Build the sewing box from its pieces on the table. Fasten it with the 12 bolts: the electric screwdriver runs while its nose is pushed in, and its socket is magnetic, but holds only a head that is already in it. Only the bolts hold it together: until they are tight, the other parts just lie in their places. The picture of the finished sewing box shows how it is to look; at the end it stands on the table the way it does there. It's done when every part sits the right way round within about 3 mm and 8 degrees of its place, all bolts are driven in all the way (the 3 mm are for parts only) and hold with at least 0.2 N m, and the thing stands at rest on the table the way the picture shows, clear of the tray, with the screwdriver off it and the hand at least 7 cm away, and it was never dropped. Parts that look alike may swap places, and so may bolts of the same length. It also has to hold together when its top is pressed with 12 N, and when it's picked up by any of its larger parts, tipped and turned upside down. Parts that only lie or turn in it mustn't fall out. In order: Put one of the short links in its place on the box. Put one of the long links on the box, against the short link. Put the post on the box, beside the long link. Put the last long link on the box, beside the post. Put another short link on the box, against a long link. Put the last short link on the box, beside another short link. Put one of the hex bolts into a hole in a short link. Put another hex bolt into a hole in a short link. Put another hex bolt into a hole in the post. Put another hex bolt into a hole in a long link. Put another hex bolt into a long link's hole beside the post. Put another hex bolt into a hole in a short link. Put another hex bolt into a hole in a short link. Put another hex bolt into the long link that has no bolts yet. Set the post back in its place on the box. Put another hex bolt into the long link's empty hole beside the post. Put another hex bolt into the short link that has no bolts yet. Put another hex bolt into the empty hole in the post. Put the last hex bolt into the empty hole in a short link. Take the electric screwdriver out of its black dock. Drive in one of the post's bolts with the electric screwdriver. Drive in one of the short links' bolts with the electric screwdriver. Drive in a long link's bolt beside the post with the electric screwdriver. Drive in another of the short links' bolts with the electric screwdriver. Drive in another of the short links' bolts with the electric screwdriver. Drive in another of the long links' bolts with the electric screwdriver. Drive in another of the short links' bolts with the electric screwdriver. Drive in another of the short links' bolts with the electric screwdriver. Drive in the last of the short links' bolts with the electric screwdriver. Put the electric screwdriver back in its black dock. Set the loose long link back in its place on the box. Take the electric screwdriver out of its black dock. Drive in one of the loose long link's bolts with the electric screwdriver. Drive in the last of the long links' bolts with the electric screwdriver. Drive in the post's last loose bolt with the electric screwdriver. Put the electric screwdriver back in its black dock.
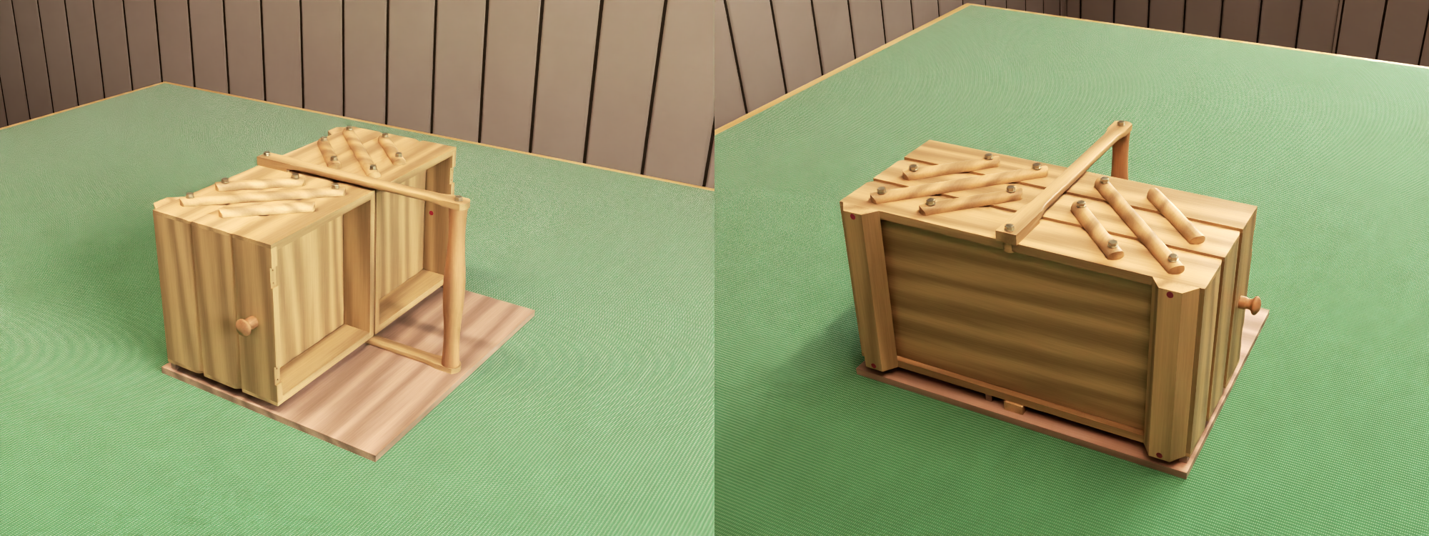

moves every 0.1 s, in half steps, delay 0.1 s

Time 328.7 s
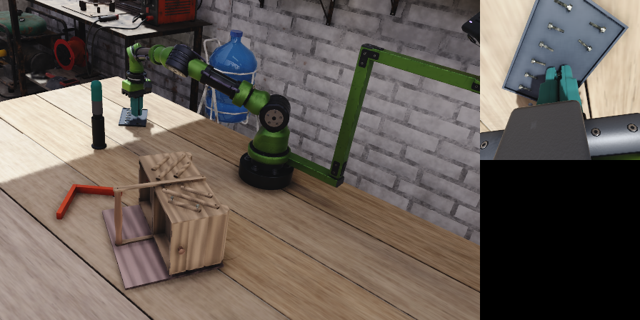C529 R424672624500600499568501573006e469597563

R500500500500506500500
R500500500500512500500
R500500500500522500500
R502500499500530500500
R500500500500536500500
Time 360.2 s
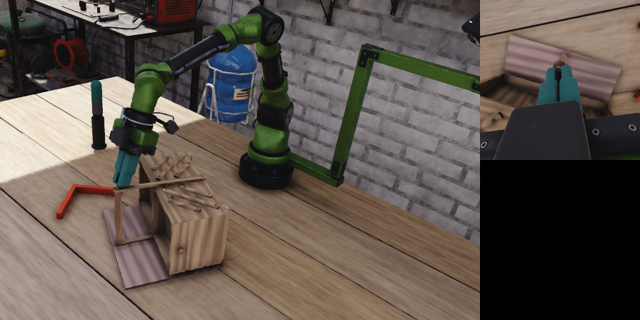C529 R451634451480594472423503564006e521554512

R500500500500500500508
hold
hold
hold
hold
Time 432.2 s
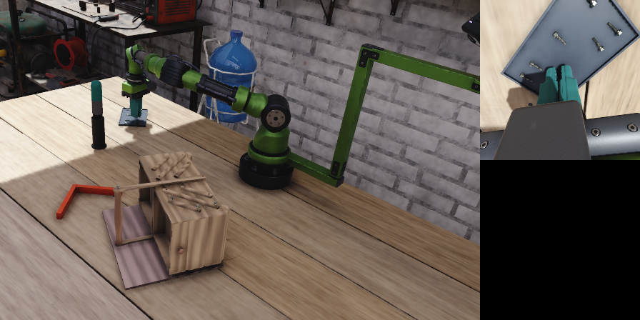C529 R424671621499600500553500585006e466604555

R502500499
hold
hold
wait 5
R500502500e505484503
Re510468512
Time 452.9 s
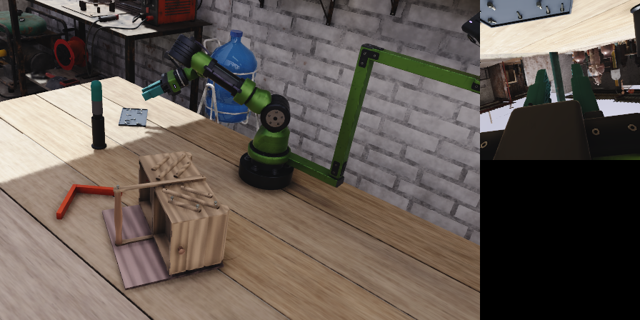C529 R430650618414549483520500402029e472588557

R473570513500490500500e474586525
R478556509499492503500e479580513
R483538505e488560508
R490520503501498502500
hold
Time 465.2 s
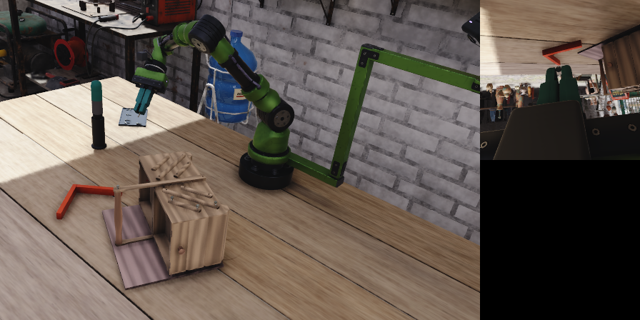C529 R440637554481573434598505478006e487567530

R521474447508464504500
R521474447508464504500
R521474447508464506500
R523474447509464508500e540480479
R524474449509464508500
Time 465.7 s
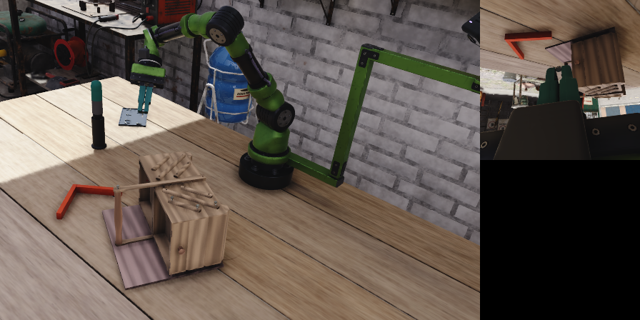C529 R446630539500578437599511512006e498560525

R522474451507464508500
R521474452507464508500
R521474452507464508500
R523474453507464510500
R522476456509464510500
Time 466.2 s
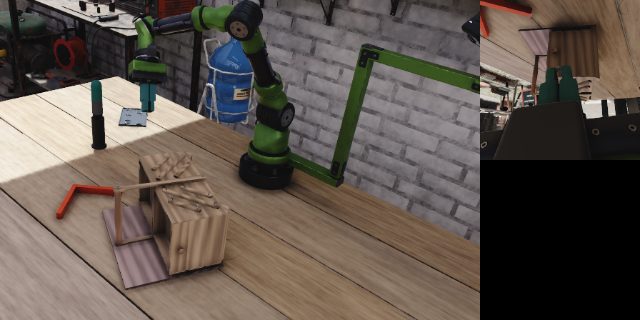C529 R452623526513583445588516545006e510555522

R519478459510466512500
R518480457508466512500
R520480456508466512500
R520482456508466512500e534490500
R519484459506466513500
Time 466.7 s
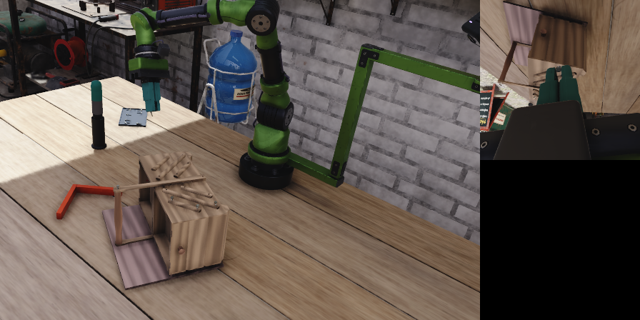C529 R458617514519589458567520572006e520550523

R517488459507466515500
R516490457505466515500
R515492455505466515500
R514494456505466515500
R514498456505466515500
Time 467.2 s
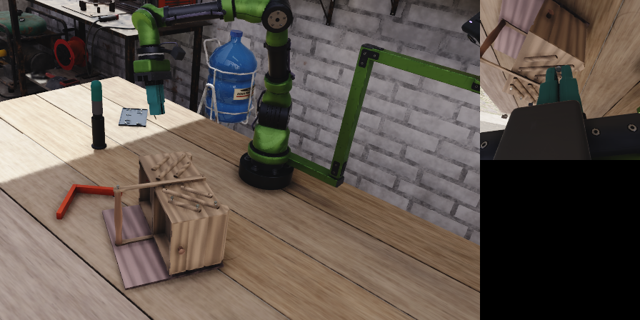C529 R462614503518593469538523590006e528548524

R515500455503466516500
R515502455501466516500
R515504455501466516500e517498501
R517506455501466516500
R517508453501468516500
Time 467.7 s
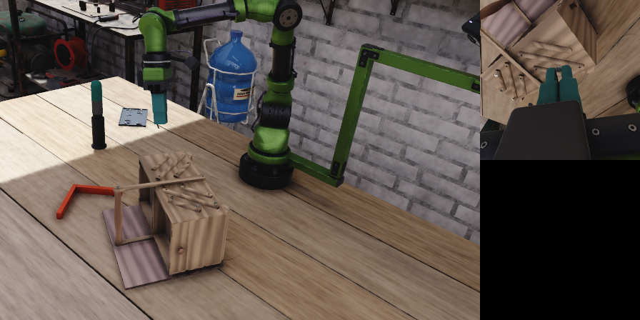C529 R466615491512596476504524597006e533547526

R517510453499468517500
R515510453499468517500
R514512452500468519500
R514516452498466520500
R512518452498468520500
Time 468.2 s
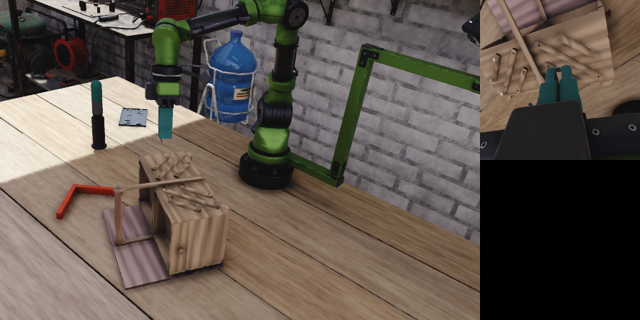C529 R470618478503598478471522593006e536547526

R510516453498468520500
R512516452500468521500
R512516452498468521500
R514516452498470521500
R513516454498470521500
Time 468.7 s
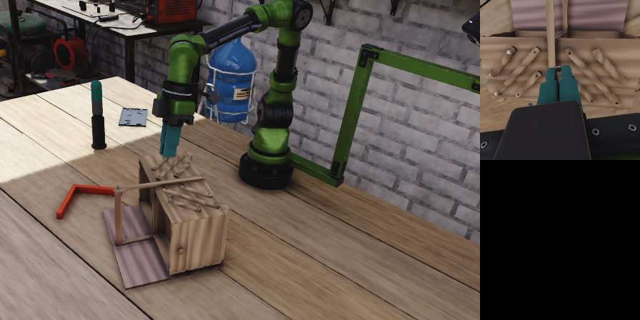C529 R474622466491597476441514580006e538547525

R514516458498472520500
R512516465497476518500
R508520472498480513500
R505526482497486509500
R501528491
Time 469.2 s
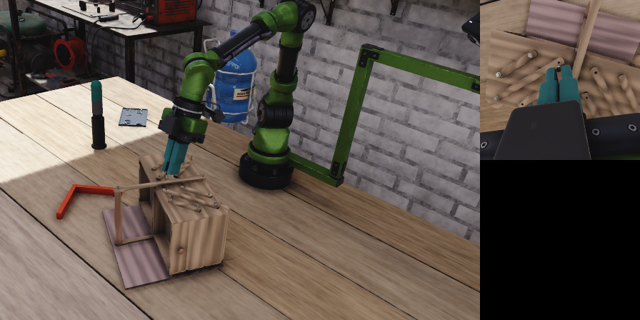C529 R477627456482594471424505564006e540547523

R499524498
R498516501
R500506500
hold
hold
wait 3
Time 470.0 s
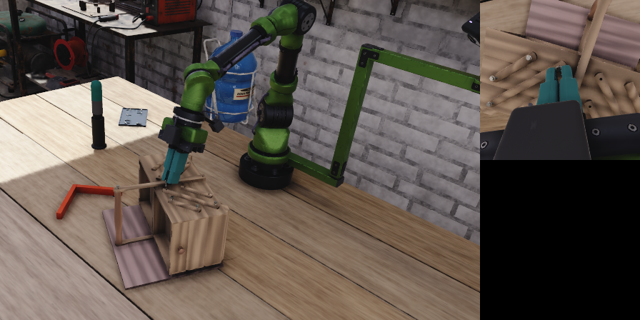C529 R477632455481594470423505563006e540548522

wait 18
R501502502
R501504502
R500504500
R500504500
R500504500
R502504499
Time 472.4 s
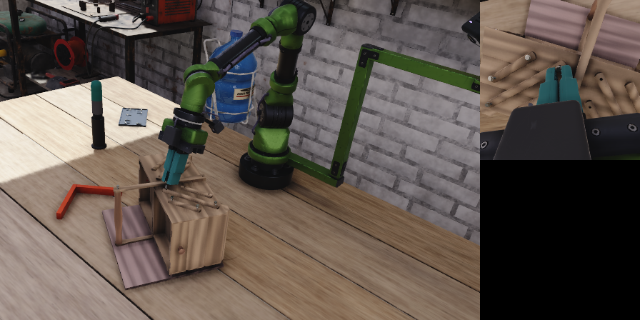C529 R477633456481594470423505563006e540548521

R500504500
hold
R500502500
R500504500
hold
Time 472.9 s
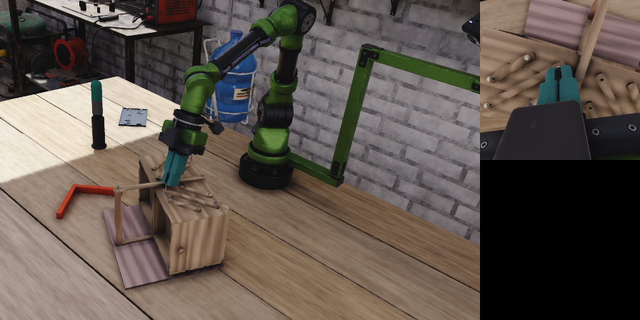C529 R477633456481593470423505563006e540548521

R500502500
R500502500
R500504500
R500502500
hold
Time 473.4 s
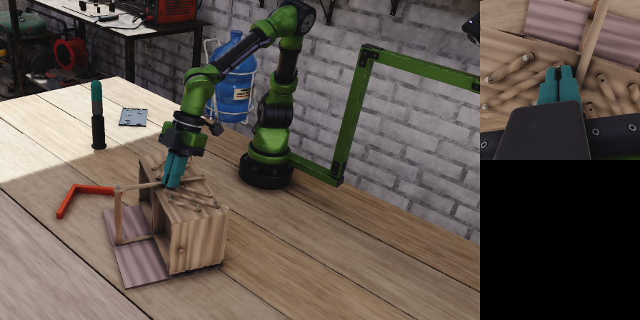C529 R477634456481594470423505563006e540548520

hold
hold
hold
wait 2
R500500500500500500514
R500500500500500500508
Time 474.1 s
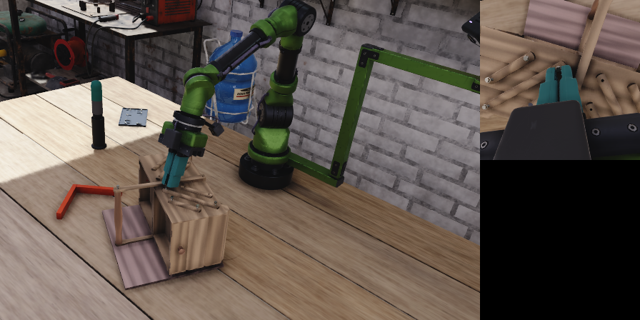C529 R477634456481594470423505563006e540548520

hold
hold
hold
hold
hold
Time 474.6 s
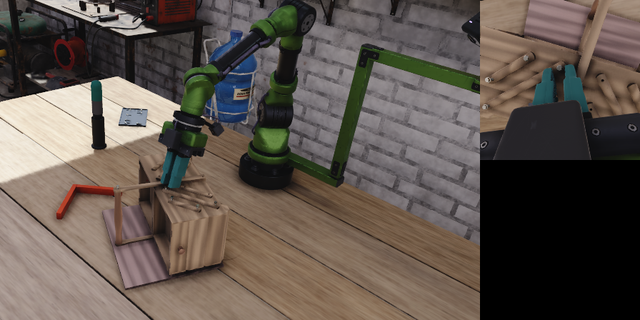C529 R477634456481594470423505563014e540548521

hold
hold
hold
hold
hold
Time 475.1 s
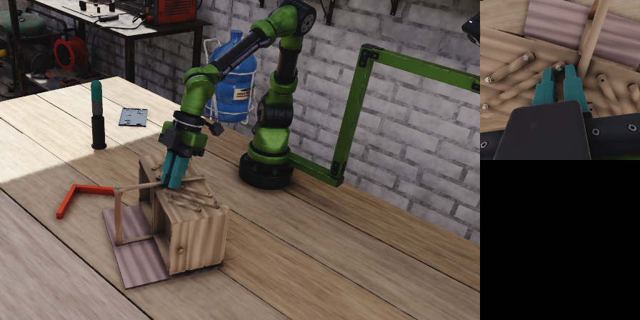C529 R477634456481594470423505563014e540548521

hold
hold
hold
hold
hold
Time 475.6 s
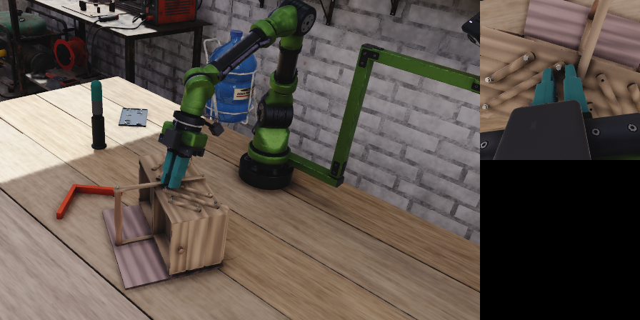C529 R477634456481594470423505563014e540548521

hold
hold
hold
hold
hold
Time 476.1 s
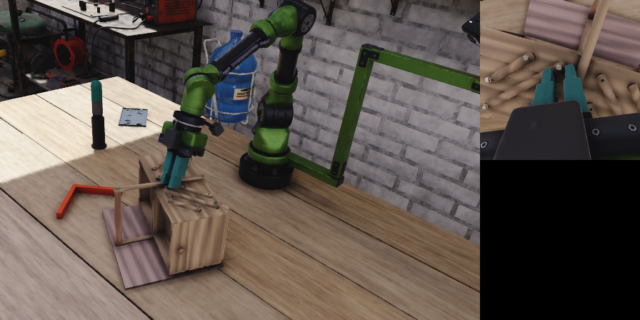C529 R477634456481594470423505563014e540548521

hold
hold
hold
hold
hold
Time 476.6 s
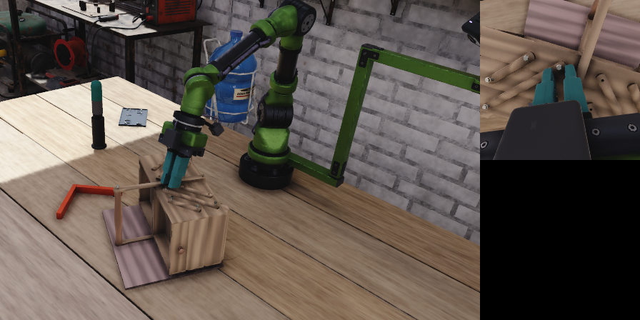C529 R477634456481594470423505563014e540548521

hold
hold
hold
hold
hold
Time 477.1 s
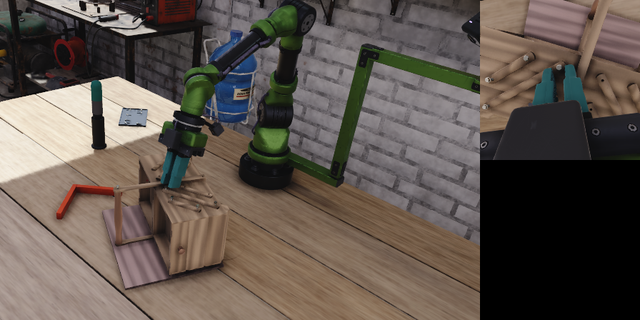C529 R477634456481594470423505563014e540548521

hold
hold
hold
hold
hold
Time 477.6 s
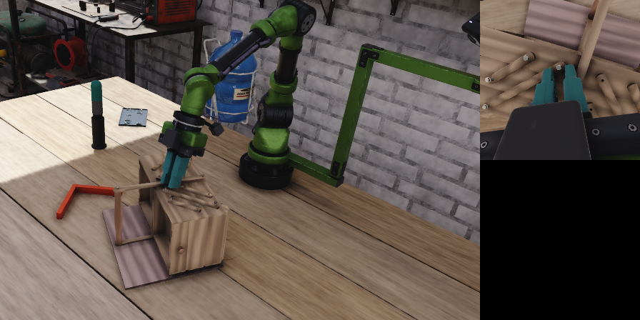C529 R477634456481594470423505563014e540548521

hold
hold
hold
hold
hold
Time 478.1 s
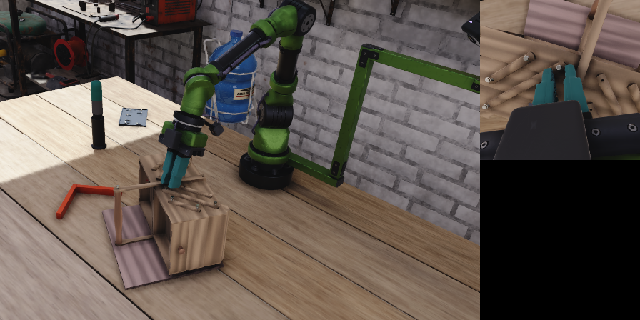C529 R477634456481594470423505563014e540548521

hold
hold
hold
hold
hold
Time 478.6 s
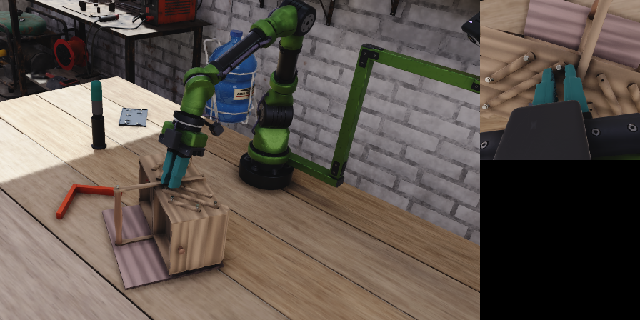C529 R477634456481594470423505563014e540548521

hold
hold
hold
R500490500
R500474500500500500515
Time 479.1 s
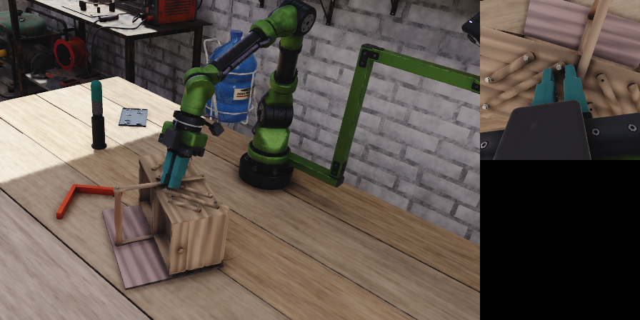C529 R477634456481594470423505563014e540548521

R499456503500508500500
R497446509499522498500e496490533
R490452522499532496500
R478472538498536494500
R476486549498538494500e488492535
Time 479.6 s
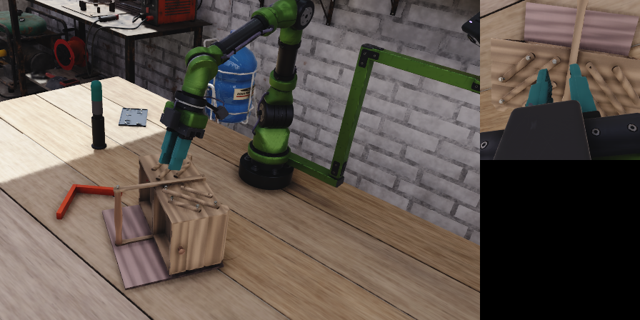C529 R475623459478594473435506575029e540546527

R474492558498538494500
R475494560496538495500
R475498560496538495500
R473498561497538497500
R473500563497538497500
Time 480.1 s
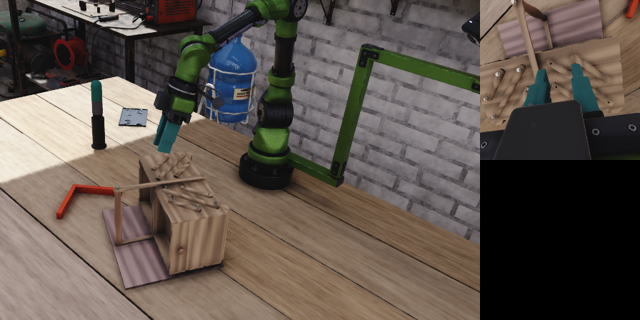C529 R468621474474594479465512593029e537544537

R476500564496538495500
R476500564496538495500
R474498565497538497500
R474500565497536497500
R474502565496536495500
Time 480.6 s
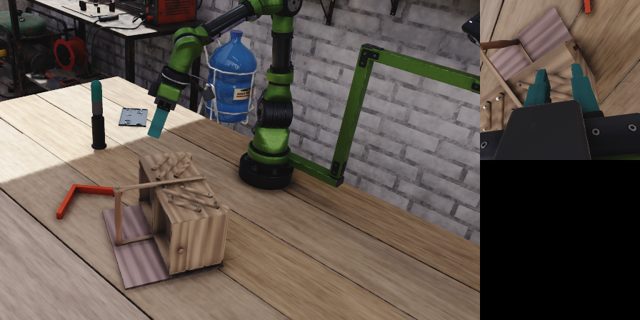C529 R461621492471595485500516599029e534544548

R474500565496538495500
R472500565497538497500
R472500565497538497500
R472500565497538497500
R472496565497538497500
